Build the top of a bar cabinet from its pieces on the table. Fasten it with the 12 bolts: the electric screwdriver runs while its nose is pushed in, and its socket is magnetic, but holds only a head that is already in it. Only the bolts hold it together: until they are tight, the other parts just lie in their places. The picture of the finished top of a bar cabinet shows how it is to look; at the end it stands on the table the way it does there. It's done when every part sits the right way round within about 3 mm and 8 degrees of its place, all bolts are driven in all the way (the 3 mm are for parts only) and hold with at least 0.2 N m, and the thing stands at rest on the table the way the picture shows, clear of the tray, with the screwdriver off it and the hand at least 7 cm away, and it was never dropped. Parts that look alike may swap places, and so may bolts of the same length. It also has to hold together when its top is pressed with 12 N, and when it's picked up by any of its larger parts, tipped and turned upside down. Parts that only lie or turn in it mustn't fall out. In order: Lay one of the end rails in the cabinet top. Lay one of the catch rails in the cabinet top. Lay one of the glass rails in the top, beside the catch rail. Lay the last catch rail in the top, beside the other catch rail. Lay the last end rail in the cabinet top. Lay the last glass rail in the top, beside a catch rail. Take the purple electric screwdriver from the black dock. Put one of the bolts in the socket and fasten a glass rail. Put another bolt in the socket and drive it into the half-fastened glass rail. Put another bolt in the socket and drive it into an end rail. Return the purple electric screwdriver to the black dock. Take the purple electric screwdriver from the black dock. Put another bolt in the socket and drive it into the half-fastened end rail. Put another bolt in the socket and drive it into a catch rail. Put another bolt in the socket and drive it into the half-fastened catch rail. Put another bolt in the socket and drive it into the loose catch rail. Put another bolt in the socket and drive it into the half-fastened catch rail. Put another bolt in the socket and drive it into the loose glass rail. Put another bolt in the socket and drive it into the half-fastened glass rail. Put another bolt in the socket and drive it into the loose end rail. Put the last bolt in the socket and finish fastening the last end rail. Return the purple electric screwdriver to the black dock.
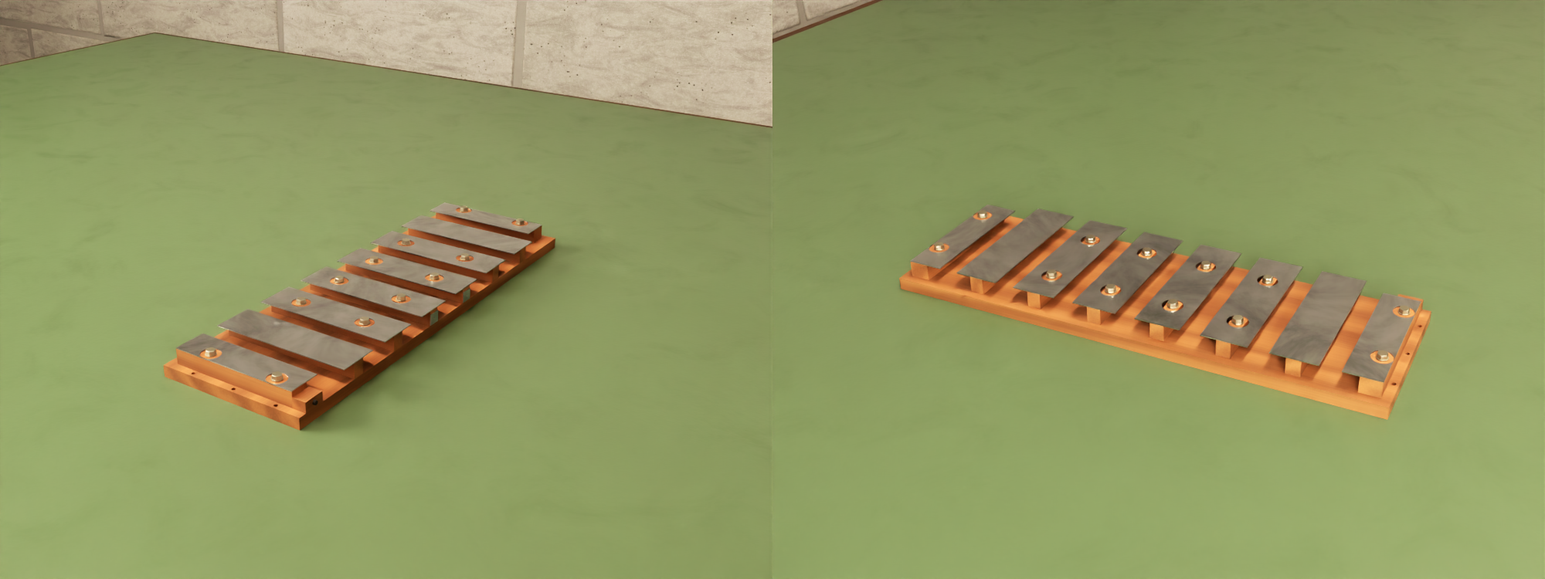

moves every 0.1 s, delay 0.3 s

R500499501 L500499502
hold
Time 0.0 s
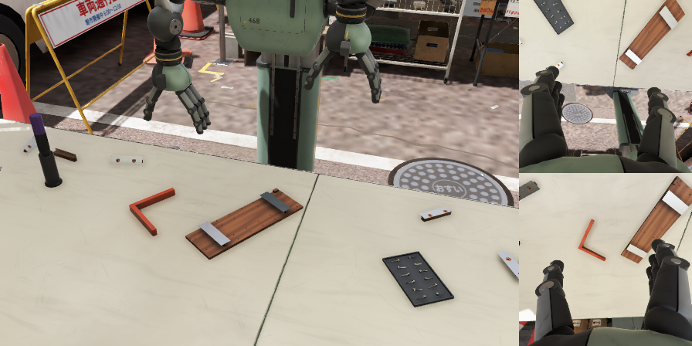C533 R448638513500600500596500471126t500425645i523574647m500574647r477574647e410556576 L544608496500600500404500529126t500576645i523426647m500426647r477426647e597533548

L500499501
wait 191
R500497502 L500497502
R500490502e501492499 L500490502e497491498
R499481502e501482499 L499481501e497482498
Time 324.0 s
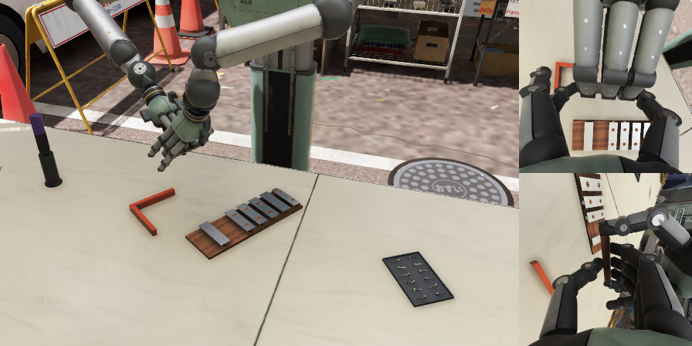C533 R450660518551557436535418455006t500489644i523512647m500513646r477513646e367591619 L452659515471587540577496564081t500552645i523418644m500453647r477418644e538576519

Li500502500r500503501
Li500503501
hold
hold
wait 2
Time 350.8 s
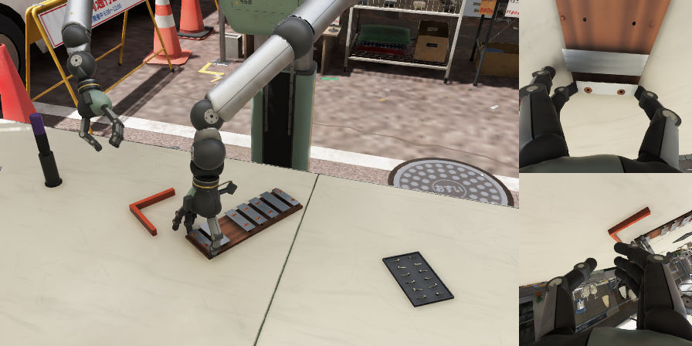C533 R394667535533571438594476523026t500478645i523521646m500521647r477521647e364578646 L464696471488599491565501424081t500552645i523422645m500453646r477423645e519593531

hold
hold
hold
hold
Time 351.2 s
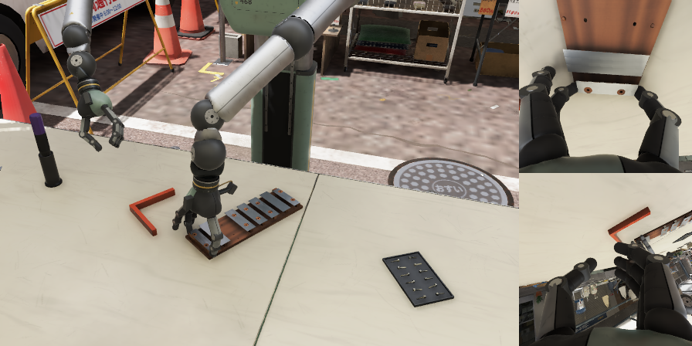C533 R394667535533571438594476523026t500478645i523521646m500521647r477521647e364578646 L464696471488599491564501424081t500552645i523422645m500453646r477423645e519593531

hold
hold
hold
hold
Lm500519499
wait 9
Lt500492500m500512500
Lt500498500m500503500
Lt500501500m500499500
hold
Lt500501500
Lt500501500m500499500
Lt500504501m500497500
Lt500509501i500490495m500492500r500489495
Lt500509500i500484491m500490500r500486492
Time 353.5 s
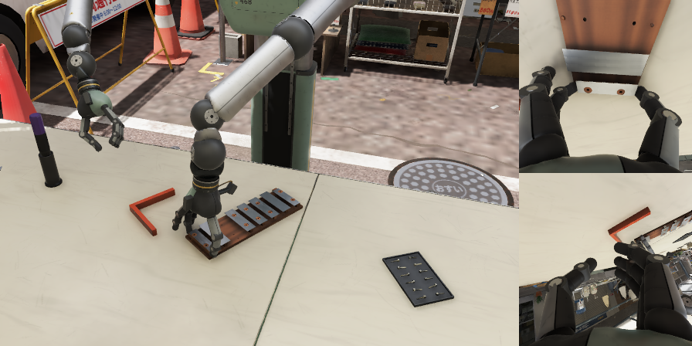C533 R394667535533571438594476523026t500478645i523521646m500521647r477521647e364578646 L464696471488599491565501424086t500554645i523422645m500451647r477423645e519593531

Li500484490m500493500r500484490
L502498502t500503499i500486490r500487491
L502496502t500501499i500490493r500488492
L502491502t500499499
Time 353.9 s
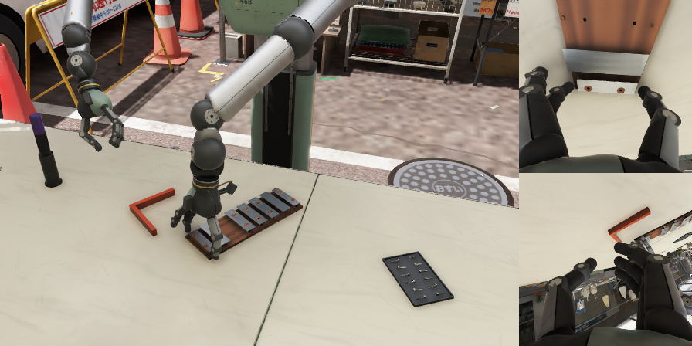C533 R394667535533571438594476523026t500478645i523521646m500521647r477521647e364578646 L464696471488599491565501424103t500562646i523409638m500442647r477410638e519593531

L502486502i500497497r500496496
L503483502t500498500r500498498
L504482502t500498500i500499499
L504484502
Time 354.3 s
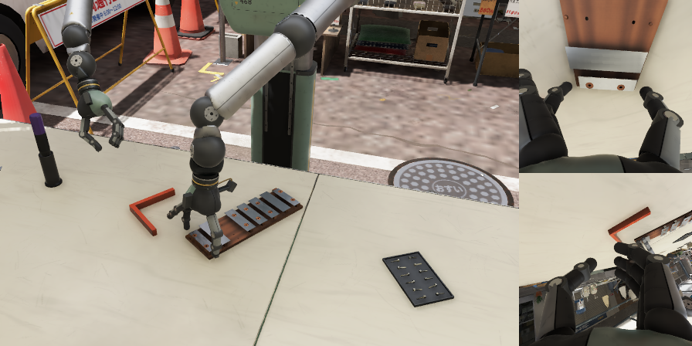C533 R394667535533571438594476523026t500478645i523521646m500521647r477521647e364578646 L464693471488599491564501424104t500563645i523399630m500441647r477399631e520590529

L502487502
L501492502
hold
hold
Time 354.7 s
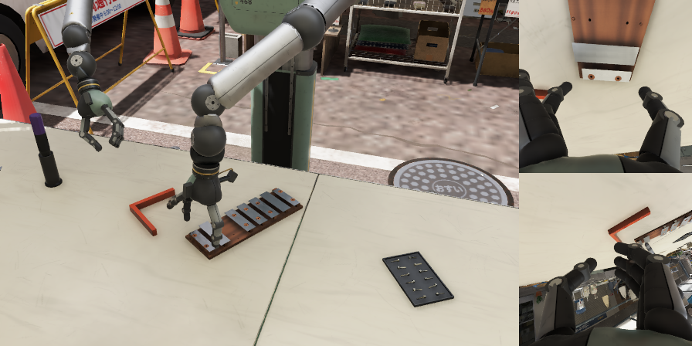C533 R394667535533571438594476523026t500478645i523521646m500521647r477521647e364578646 L465687472488599491565501424102t500561645i523398629m500441647r477398629e524585526

hold
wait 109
R503498505
R504498512
R508498523
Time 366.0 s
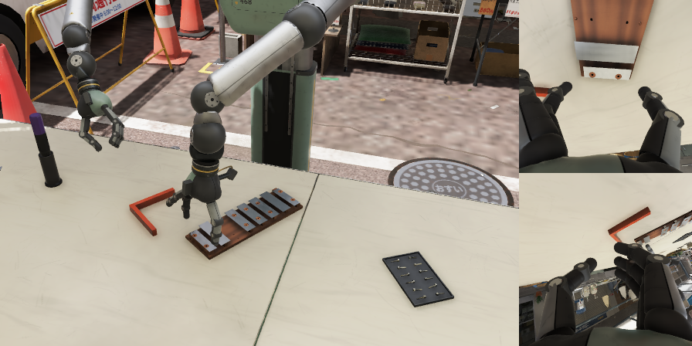C533 R394667535533571438594476523026t500478645i523521646m500521647r477521647e364578646 L464686472488599491565501424102t500561645i523398629m500441647r477398629e524584526

R512498534
R515499539 L502498502
R515500538
R512499531
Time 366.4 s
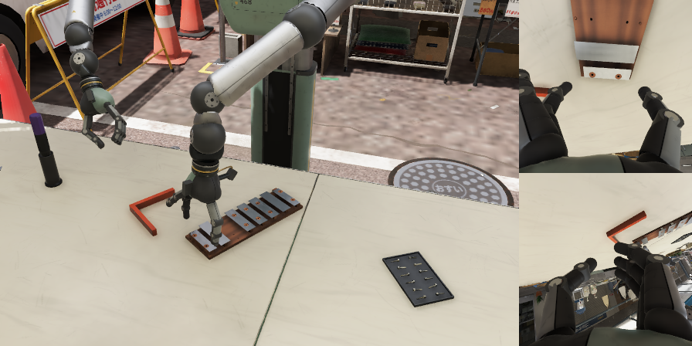C533 R396667540533571438594476523026t500478645i523521646m500521647r477521647e365577651 L464686472488599491564501424102t500561645i523398629m500441647r477398629e524584526

R507499521
R504499511
hold
R501499501
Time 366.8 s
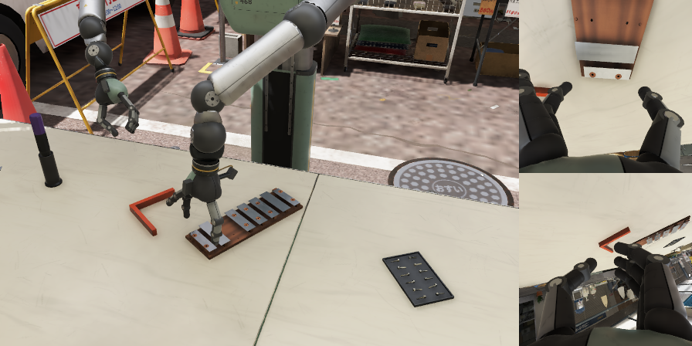C533 R401667556533571437594476523026t500478645i523521646m500521647r477521647e367572663 L464686472488599491565501424102t500561645i523398629m500441647r477398629e524583526

hold
hold
hold
hold
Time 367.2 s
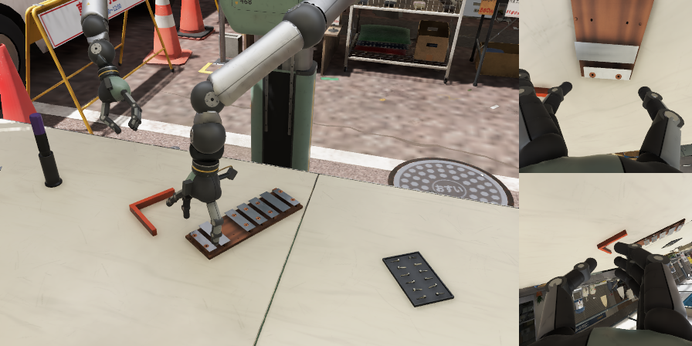C533 R402667559533571438594476523026t500478645i523521646m500521647r477521647e368571665 L464686472488599491565501424102t500561645i523398629m500441647r477398629e524584526

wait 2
B500496500
B500487500
B500476500
B500466500
B500457499
B499450499
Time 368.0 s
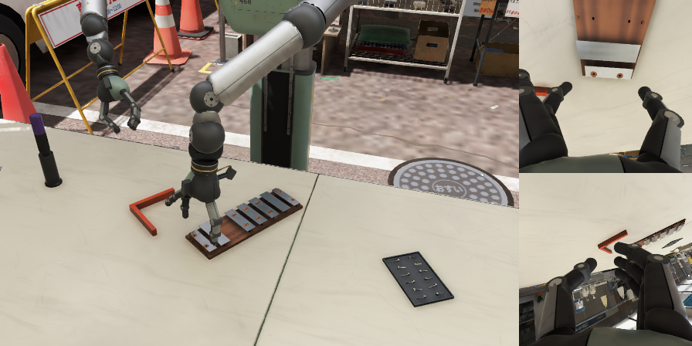C533 R400667559533571438594476523026t500478645i523521646m500521647r477521647e366571666 L463686472487599491565501424102t500561645i523398629m500441647r477398629e522584526

B499446499
B500443500
B500444500
B499447499
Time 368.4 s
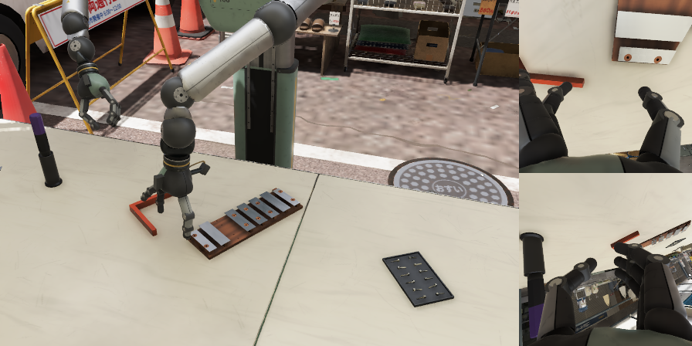C533 R379667566533571438594476523026t500478645i523521646m500521647r477521647e343571673 L442686479488599491564501423102t500561645i523398629m500441647r477398629e499584533

B499451499
B500460500
B500468499
B500479499
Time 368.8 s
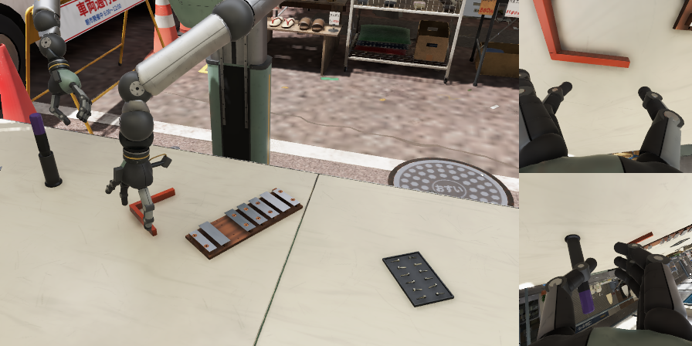C533 R356667573533571437594476523026t500478645i523521646m500521647r477521647e320571680 L418686486488599491564501423102t500561645i523398629m500441647r477398629e476584540

B500490500
hold
hold
hold
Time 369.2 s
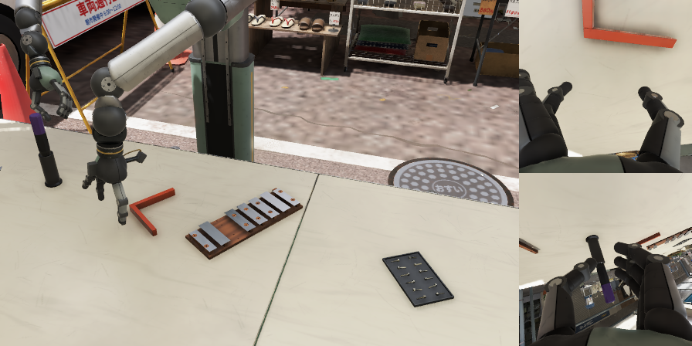C533 R343667577533570437594475523026t500478645i523521646m500521647r477521647e311571683 L406686489488599491564501423102t500561645i523398629m500441647r477398629e467583543

hold
hold
hold
hold
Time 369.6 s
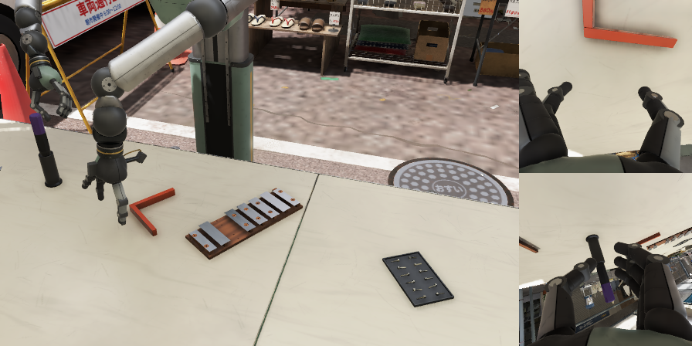C533 R345667576533571437594476523026t500478645i523521646m500521647r477521647e311571683 L407686489488599491564501423102t500561645i523398629m500441647r477398629e467583543

hold
hold
hold
hold
